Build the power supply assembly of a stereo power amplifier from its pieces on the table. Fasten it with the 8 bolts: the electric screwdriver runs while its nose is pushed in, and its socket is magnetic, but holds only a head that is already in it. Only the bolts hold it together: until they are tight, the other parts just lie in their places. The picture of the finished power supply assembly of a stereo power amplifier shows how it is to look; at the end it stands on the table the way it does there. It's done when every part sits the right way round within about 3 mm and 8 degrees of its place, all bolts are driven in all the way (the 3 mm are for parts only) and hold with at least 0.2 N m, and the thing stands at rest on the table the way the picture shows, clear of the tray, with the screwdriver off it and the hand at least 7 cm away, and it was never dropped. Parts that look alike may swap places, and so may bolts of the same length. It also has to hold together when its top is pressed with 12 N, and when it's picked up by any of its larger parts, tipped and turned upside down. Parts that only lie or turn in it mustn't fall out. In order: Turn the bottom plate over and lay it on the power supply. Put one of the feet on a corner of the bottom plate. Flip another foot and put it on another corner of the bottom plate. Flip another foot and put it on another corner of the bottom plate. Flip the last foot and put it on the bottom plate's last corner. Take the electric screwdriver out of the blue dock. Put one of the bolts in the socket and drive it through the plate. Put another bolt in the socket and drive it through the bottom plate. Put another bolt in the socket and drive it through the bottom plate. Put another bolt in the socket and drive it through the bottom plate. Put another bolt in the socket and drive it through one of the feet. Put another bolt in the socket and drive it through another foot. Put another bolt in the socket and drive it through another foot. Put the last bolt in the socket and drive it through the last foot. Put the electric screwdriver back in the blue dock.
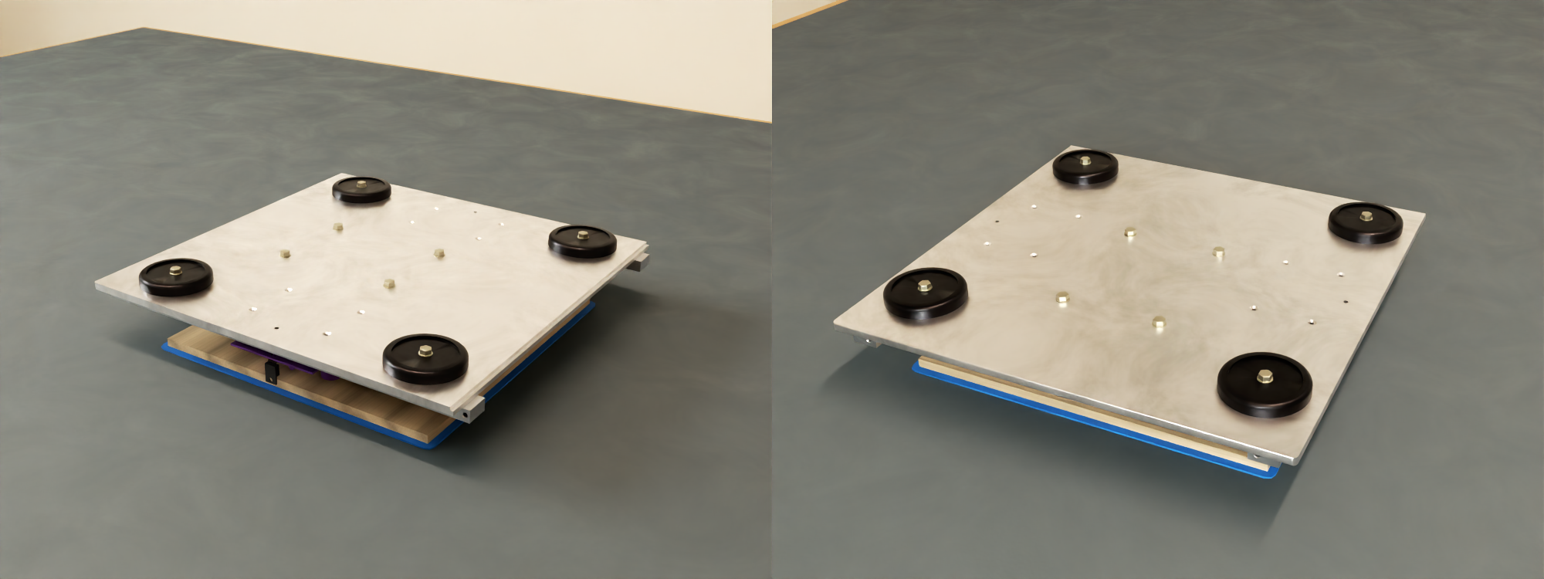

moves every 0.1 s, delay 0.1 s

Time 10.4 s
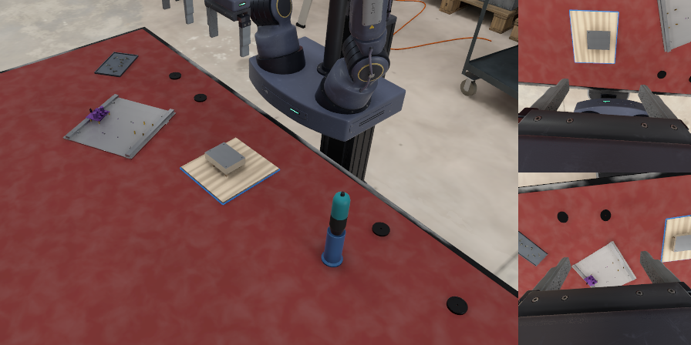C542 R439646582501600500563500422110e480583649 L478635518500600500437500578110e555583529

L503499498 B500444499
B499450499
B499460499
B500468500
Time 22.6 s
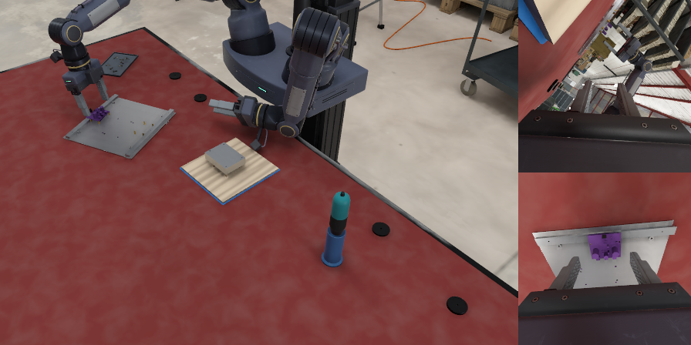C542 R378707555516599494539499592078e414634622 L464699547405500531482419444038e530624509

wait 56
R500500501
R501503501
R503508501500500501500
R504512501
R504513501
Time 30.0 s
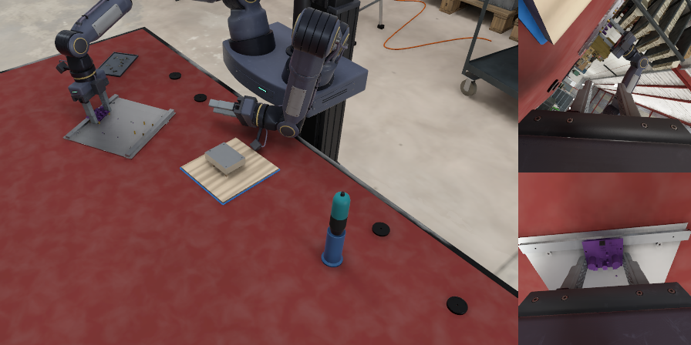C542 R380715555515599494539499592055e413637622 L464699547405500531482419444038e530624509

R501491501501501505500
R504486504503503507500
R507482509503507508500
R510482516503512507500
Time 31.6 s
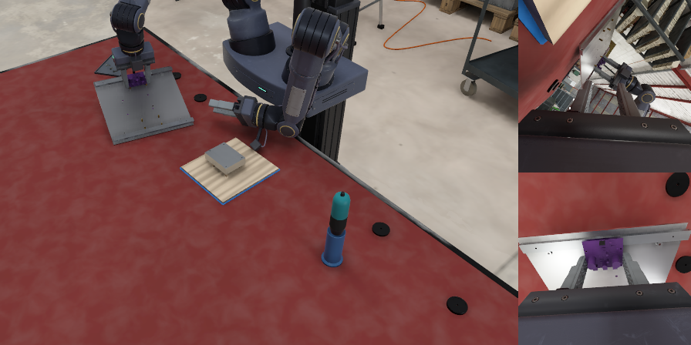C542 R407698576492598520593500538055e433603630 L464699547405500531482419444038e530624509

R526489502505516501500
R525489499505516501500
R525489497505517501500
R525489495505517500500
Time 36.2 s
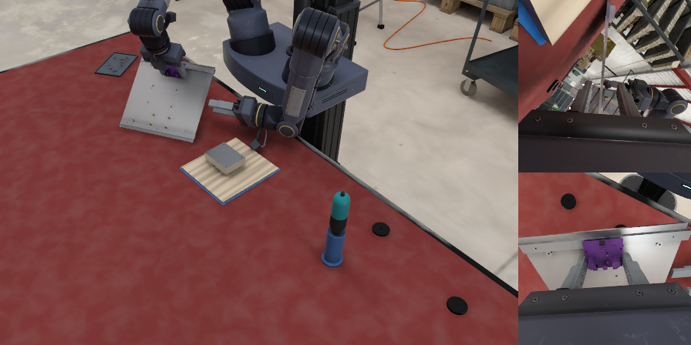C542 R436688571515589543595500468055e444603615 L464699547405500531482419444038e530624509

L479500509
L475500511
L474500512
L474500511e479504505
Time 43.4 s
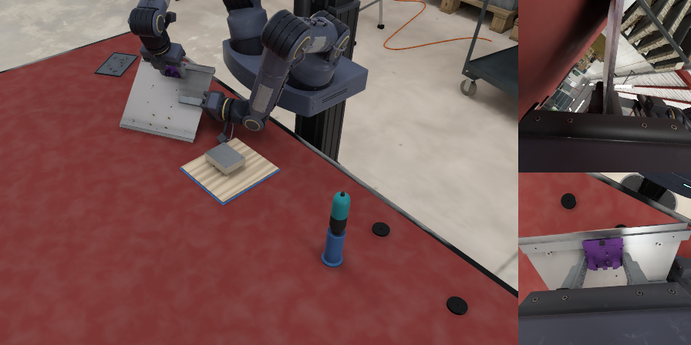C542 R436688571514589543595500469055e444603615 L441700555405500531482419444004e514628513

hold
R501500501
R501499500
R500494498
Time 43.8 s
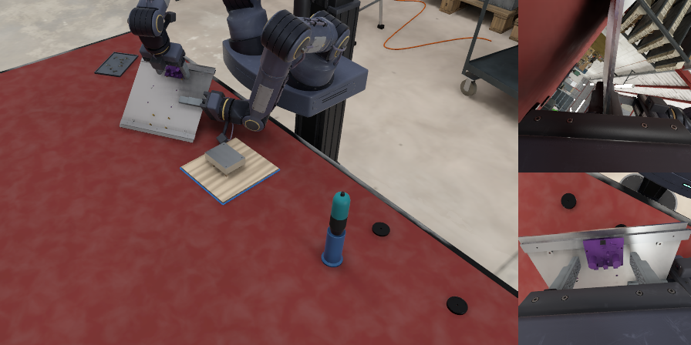C542 R436688571514589543595500468078e444603615 L441700555405500532482419444004e514628513

R499488495 L500497501
R498483493498501499500 L500490501
R498480493496501497500 L500482501502500500500
R498477495493501494500 L500478502505501500500
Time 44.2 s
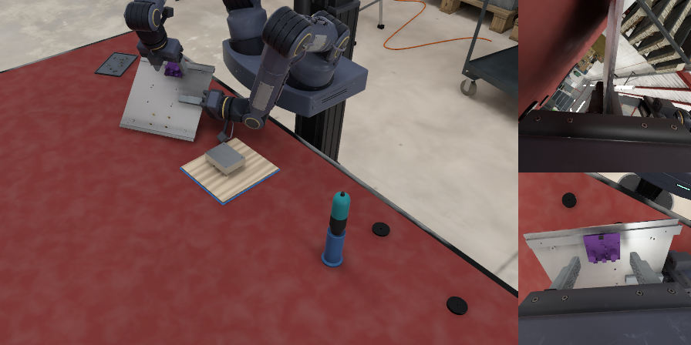C542 R435682568516590541595498468078e445603615 L441698555405502531480420444004e514626514

R498475496490502492500 L500480503509503499500
R497472499488503490500 L500482503513504498500
R495468501487504490500 L499483503515504496500
R493465503487503490500 L498484502516504495500
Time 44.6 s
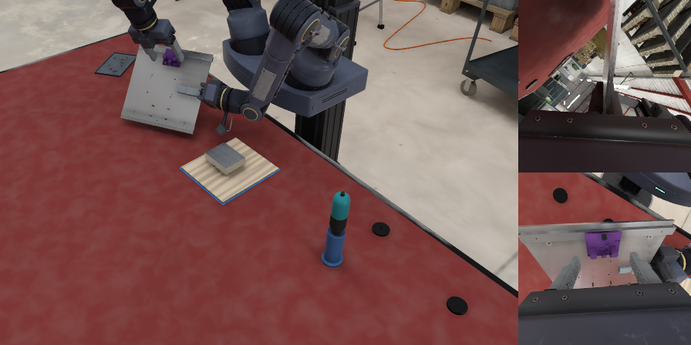C542 R433671566529592526592481466078e442600622 L441691556407502536473430434004e519618516

R493463505487503490500 L497485503516504495500
R491463507487503490500 L497485502516504494500
R490464509487503491500 L497484503516505494500
R487465511487503491500 L496483503516505494500
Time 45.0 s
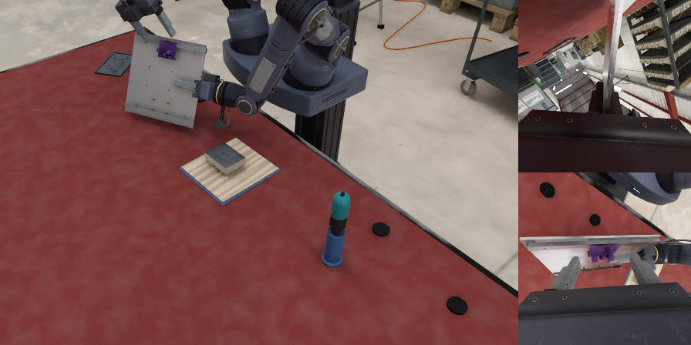C542 R430655568543590507586461468078e439596634 L439685557410503543461451422004e522613519

R486467514487503490500 L495484504516504493500
R486470516487503491500 L494483504515504493500
R486473517487504491500 L494483504515504493500
R486477517487504491500 L495483504516504493500
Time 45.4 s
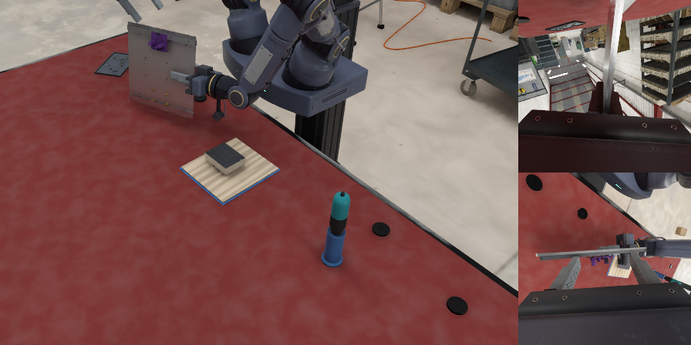C542 R423641574555583487578444473078e436594646 L437679558414504550450476416004e524608522

R485482517487503492500 L495484504516504493500
R485487517486503492500 L494484504516504492500
R485491518486504492500 L494484504515504491500
R485495519486504492500 L494484503515504492500
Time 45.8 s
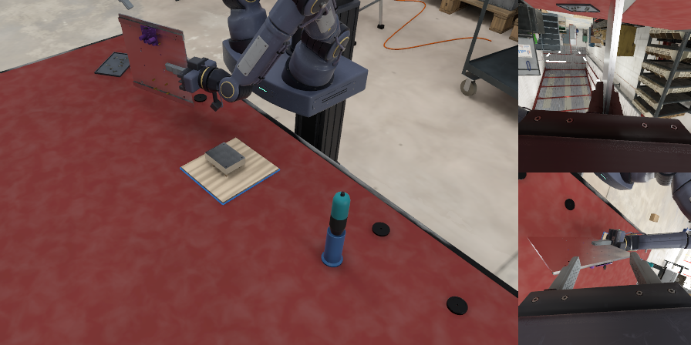C542 R416634581563570467569430483078e434594656 L434673560418505557443504418004e525605524

R486499519486504492500 L495483502515504492500
R486503518486504492500 L495484503516504491500
R487507518486504493500 L495485503515504491500
R489511516487504493500 L495486503515504491500
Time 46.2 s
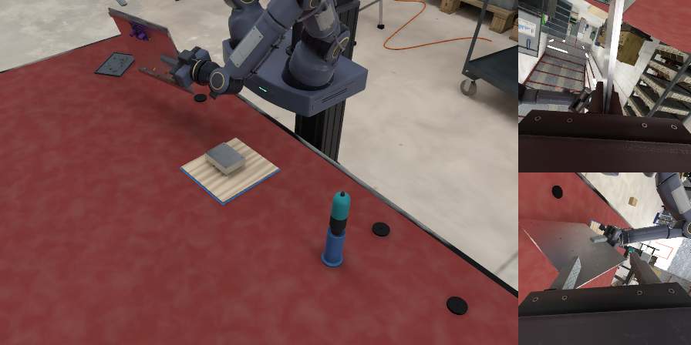C542 R410635589568553450559419495078e432595665 L431667561422504563441531425004e525603526

R490515514487505493500 L495485503515504491500
R490519513486505493500 L496486503515504491500
R490521512486504493500 L498489502514504491500
R491522511487505493500 L498491502514504490500
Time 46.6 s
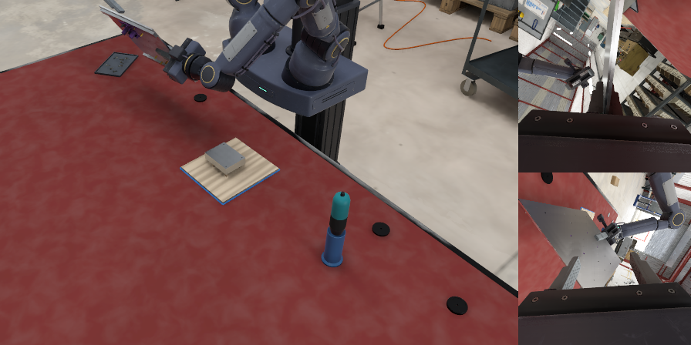C542 R404642595569533436550414509078e429598671 L429662562427503569444555438004e524602528

R492523509486506493500 L498491502514504490500
R494521507486505494500 L499492503514504490500
R496520504487505494500 L499493502514505490500
R498518502489505495500 L500494501512505491500
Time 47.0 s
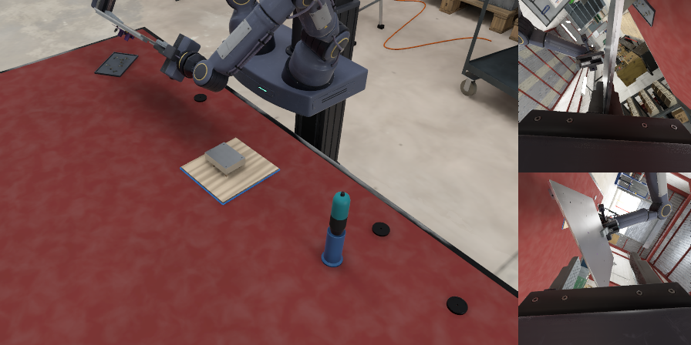C542 R401652599566512426542413524078e423605675 L428660563433502574452575455004e522602528

R500514501491504496500 L501495501510504492500
R501510499495502498500 L502496500508502495500
R502508498498501499500 L501498500506501497500
hold
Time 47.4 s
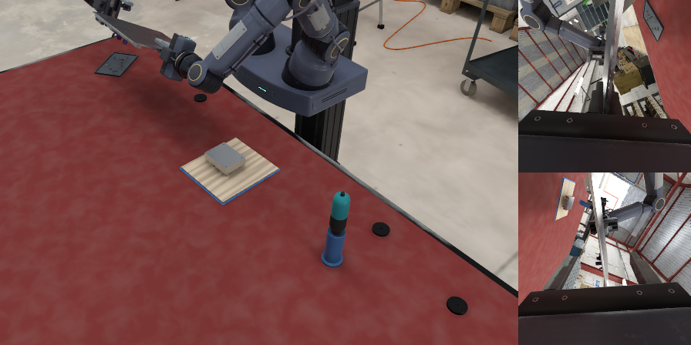C542 R400658599562500422539414532078e418611678 L428659563437500578460586467004e520603528

hold
R501499500500500500500
hold
L502497500502500501500
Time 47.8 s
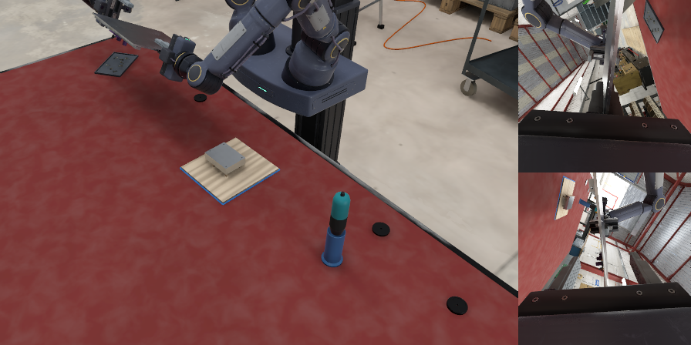C542 R400659599562499422539413532078e418612678 L428659563437500578461586468004e520604528

hold
hold
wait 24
R502499501500500500460
R504499498
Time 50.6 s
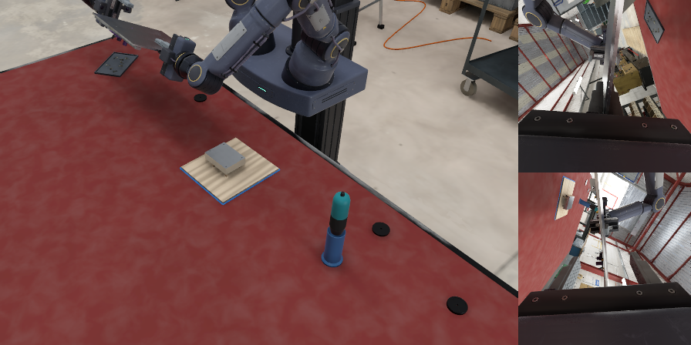C542 R400659599562499422539413532078e418612677 L428659563437500578461587469004e520604528

R507500492
R511500486
R515500481
R516499480
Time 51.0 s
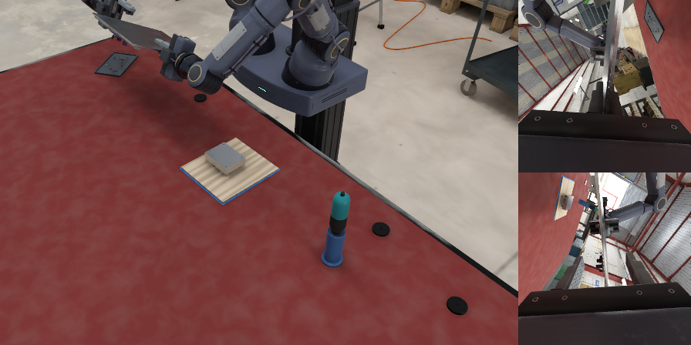C542 R403659594562499422539413532058e418611677 L428659563437500578461587469004e520604528

R516499480
R514499484
R512499488
R508499493
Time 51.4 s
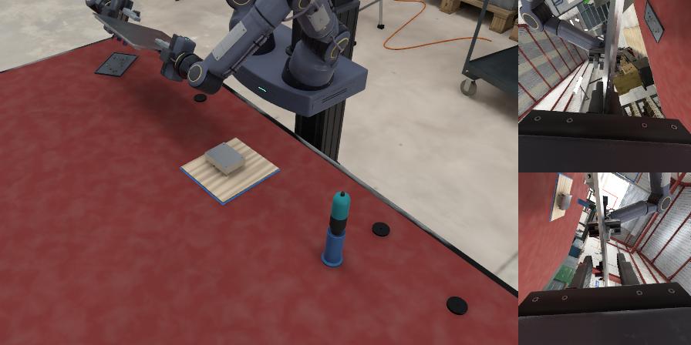C542 R409659586562499422539413532038e418610674 L428659563437500578461587469004e520604528

hold
hold
R501500501500500500462
hold
R501499500
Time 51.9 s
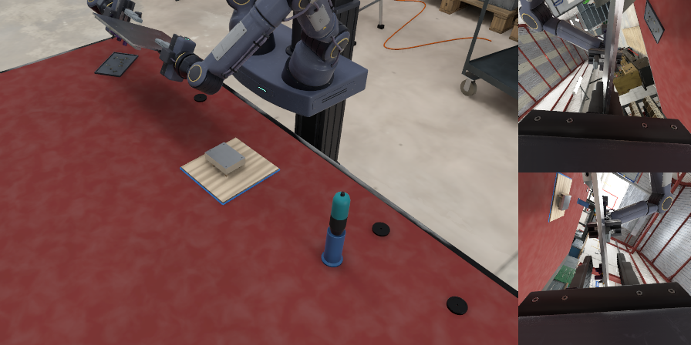C542 R410659585562499422539413532038e418610673 L428659563437500578461587469004e520604528

hold
R501499500
hold
L501498501
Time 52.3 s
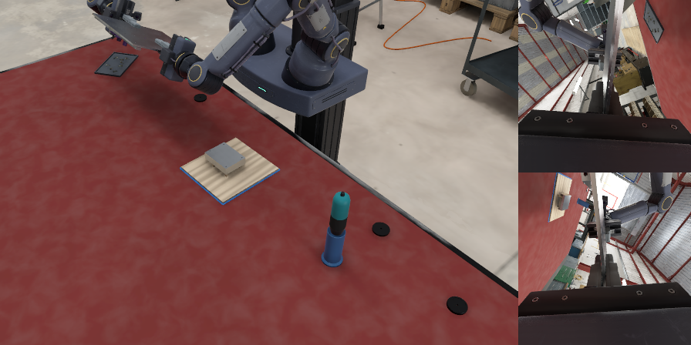C542 R410659585562499422538413532004e418610673 L428659563437500578461587468004e520604528

hold
hold
hold
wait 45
L501498500500501500534
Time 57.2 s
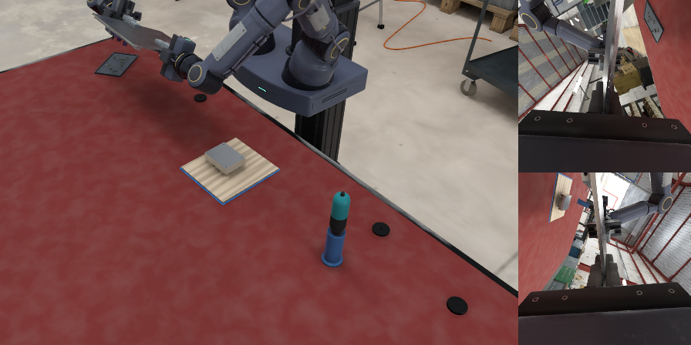C542 R410659585562499422539413532004e418610673 L428659563437500578461587468004e520604528

hold
hold
hold
hold
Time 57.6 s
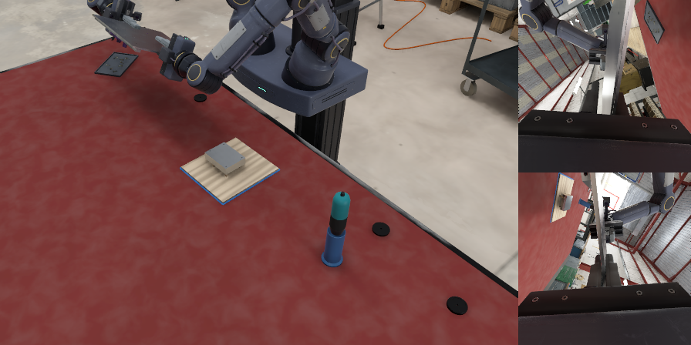C542 R410660585562501421539413530004e418610673 L428659563438500578461587469024e520604528

hold
hold
hold
L504499498
L509500492
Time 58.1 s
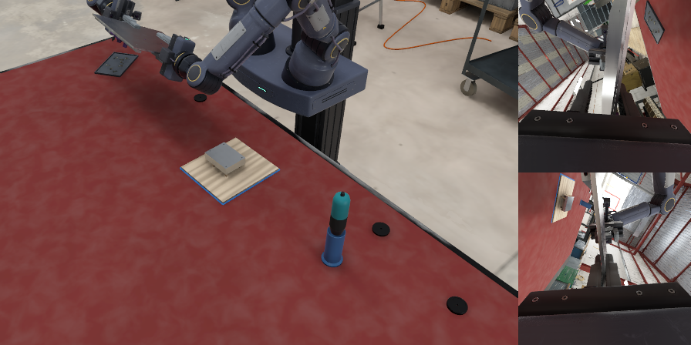C542 R410659585562501422540413530004e419609673 L428659563438500578461587469038e520604528

L515500484
L520499476
L522498471
R501497500499500498500 L523497470
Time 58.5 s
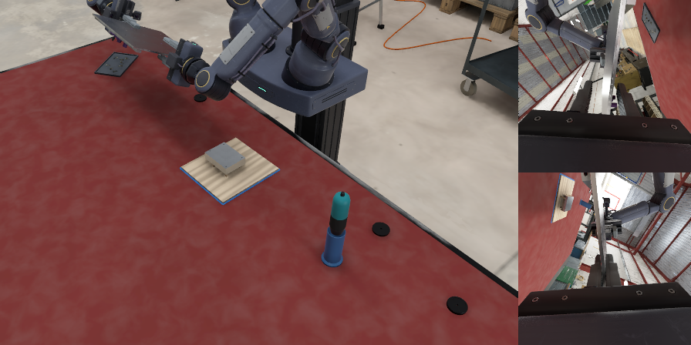C542 R410659585562501422540413530004e419609673 L435659555437500578461587469038e524603526

L523497472499500501540
R501498501500499497500 L521498474496500501540e509498501
R501499502501499496500 L517499480492501501540
R501501502501500496500 L511501487487502501540
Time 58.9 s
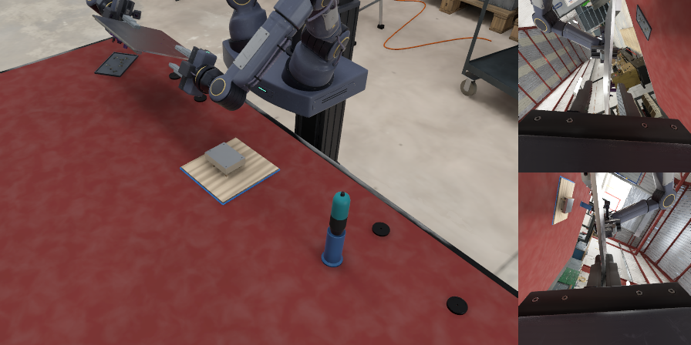C542 R410660585563502422538412528004e419609673 L444658543437503578461585465043e530602526

R501503502501500496500 L508502491483502502540
R500506503503499495500 L507503493482502502540
R500509504503499494500 L506503493482503502531
R500512505503500494500 L506505494482504501500
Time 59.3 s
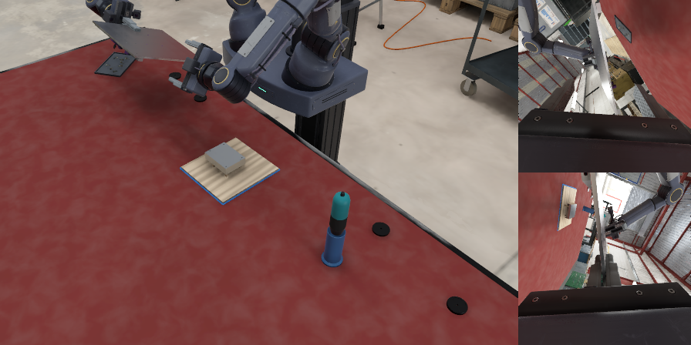C542 R410663586563504423533408522004e418610672 L447659538440521577457573447101e533599529

R501514506504500494500 L505505495482504501500
R502515507504500494500 L505504495482505501500
R503516507504500494500 L505504494483505501500
R501517507503500495500 L504505495483506501500
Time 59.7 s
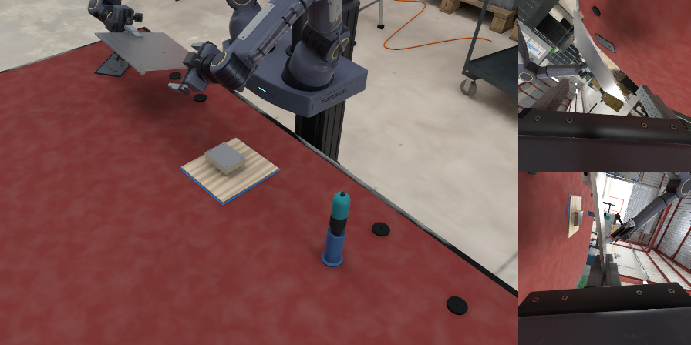C542 R410670589564506423526405514004e416612672 L449662536444540573452555432110e534596533

R500517506503499495500 L503505495483507501500
R500518506504500494500 L503506496483507500500
R501519506504500494500 L503507496483507500500
R501518507503500494500 L504506496484508500500
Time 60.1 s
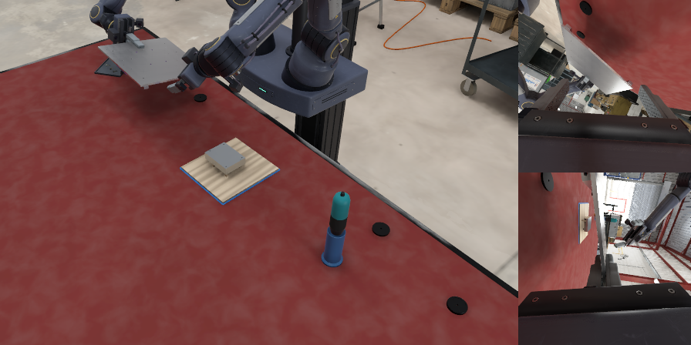C542 R410679591564509424520402506004e414616671 L450665534451558565444537426110e534593536

R500517506503500494500 L504507495484509500500
R501514505504500495500 L503507496484509499500
R502511504503500495500 L503507497485509499500
R501509503502500495500 L504507497485510499500
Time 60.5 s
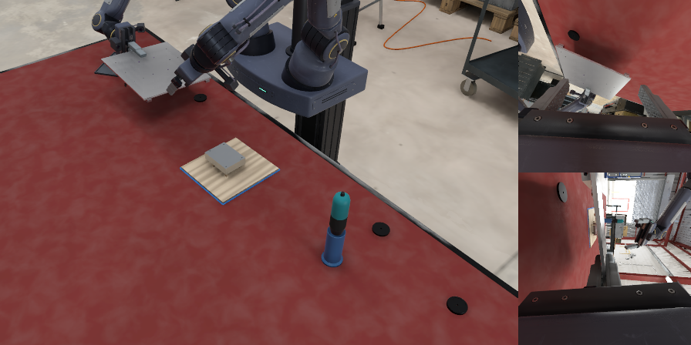C542 R410687594565511425514401497004e411620670 L451668532460573556434519427110e534592539

R500507502502500496500 L504507497485510498500
R500504502502500496500 L503505497485511497500
R501502501501500497500 L503504498487510498500
R501502501500500497500 L504503498489509498500
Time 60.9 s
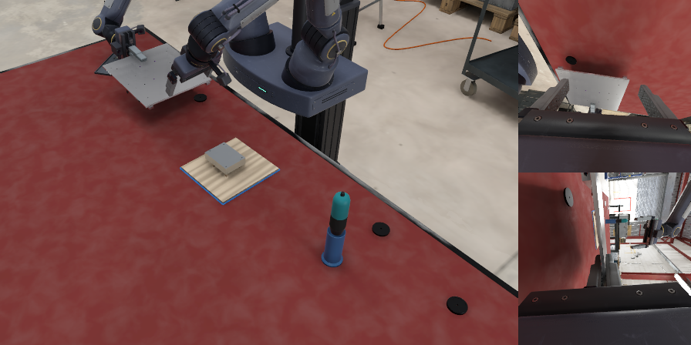C542 R409691595566513426510401492004e410622669 L452671530470585544423506436110e532590541

R501501501 L504502498491508498500
R501501501499500498500 L503501499493506498500
R501500500 L502500500496503499500
hold
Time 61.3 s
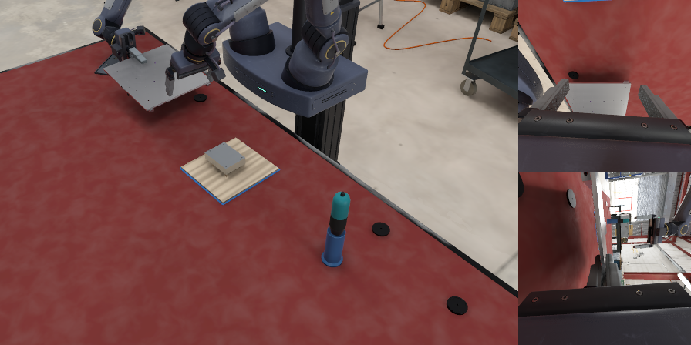C542 R409693595566514426509401490004e409623669 L453672529476590536417501444110e531589543

hold
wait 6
B500507500
B500520500
L503500498 B500535499
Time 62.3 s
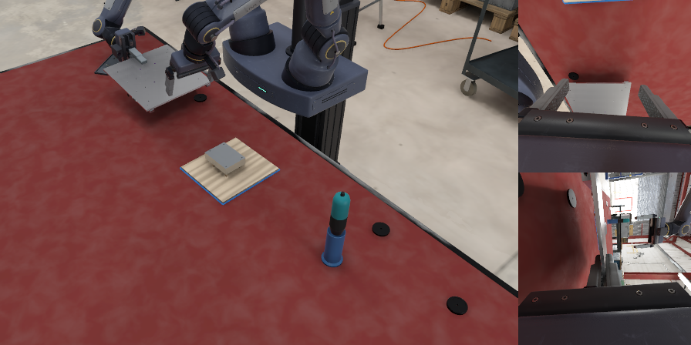C542 R409693594566513426509401490004e410623668 L453672529477591535417500444110e532589543

L504500497500500500500 B500546499
B500554499
B499557499
B499558499
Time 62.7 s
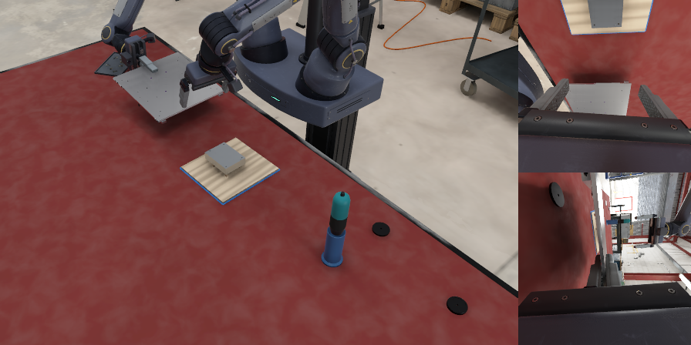C542 R422693579566514426509401490004e422623653 L465672514477591535417501444110e543589528

B500556499
B500549500
B500540500
B500527500
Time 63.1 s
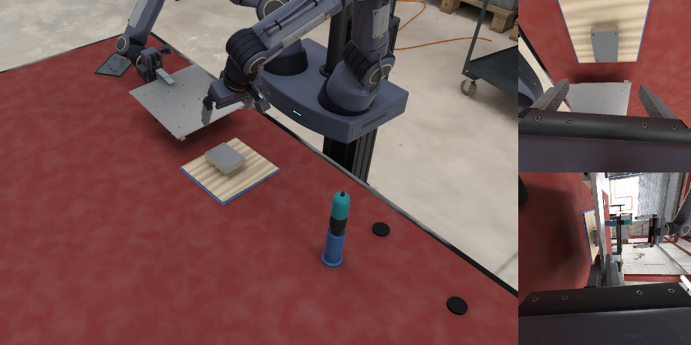C542 R437693561565514426509401490004e437623635 L480672495477591535417501444110e558589509

B500513499
hold
hold
hold
